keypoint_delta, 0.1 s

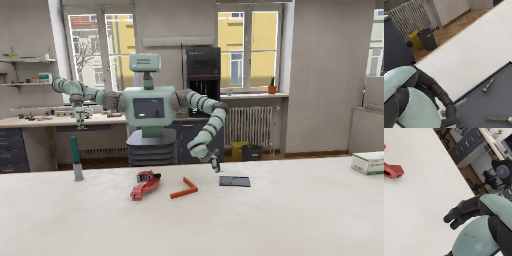R -547 214 1086, -1 100 -1, 39 0 -92, 56, tips 13 5 104, 18 73 105, 3 74 105. L 122 469 1056, 40 91 -12, -28 0 -96, 0, tips 15 -34 90, 16 -46 91, 6 -37 57. Base. Camera 515, -1 22 98, 100 3 0

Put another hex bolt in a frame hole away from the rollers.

R491502500503500495500500504t500501500i500500500 L493497500501500495503500504t500499498i500501498m500500499 B499453500
